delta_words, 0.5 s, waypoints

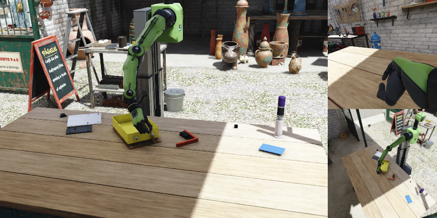R -83 712 1507, 59 80 -11, -14 -3 -99, 3, tips 18 34 107, 18 60 108, 7 44 74, -10 41 66. Base. Camera 1590, -1 37 93, 100 3 0

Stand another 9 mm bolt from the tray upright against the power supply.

R left 144 up 17 away 85 tipaway 20 ccw 5 tipleft 13 close 1t500500500i500500500m500500500r500500499 B500500500
